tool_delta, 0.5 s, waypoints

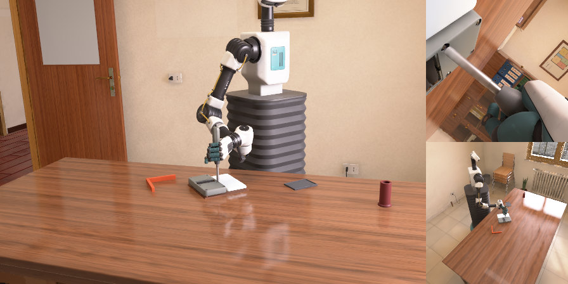R -65 509 1749, -99 12 -8, 10 16 -98, 0, tips 35 63 103, 20 37 68, 6 36 68, -10 33 64, -22 31 61. Base. Camera 653, -1 25 97, 100 4 0

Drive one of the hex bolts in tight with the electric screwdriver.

R508501501500501500500t500501499i501508491m500509490r499510488l500508487 B500500500
